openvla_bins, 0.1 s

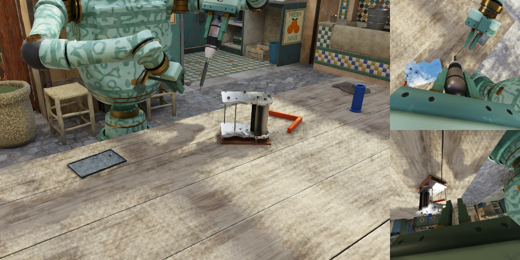R -53 -127 1118, 38 41 83, -83 -23 50, 14. L 59 -294 1145, -25 97 4, -91 -24 35, 35. Base. Camera 553, 0 -91 -42

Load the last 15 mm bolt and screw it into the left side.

128 128 127 128 128 128 32 145 130 121 140 118 120 1 128 128 128
